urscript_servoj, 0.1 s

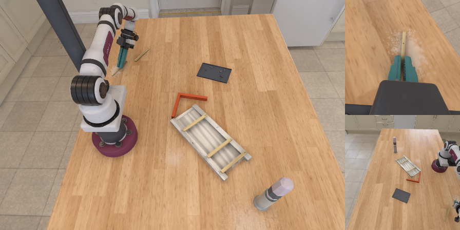R joints -87 77 47 -21 115 164, -55 406 778, -33 -58 -74, -87 50 0, 5. Camera 282 -392 1489, -7 57 -82, 100 3 -6
servoj([-1.5245, 1.3356, 0.8281, -0.3627, 2.0148, 2.8608])
rq_move(238)

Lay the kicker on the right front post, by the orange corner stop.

rq_move(255)
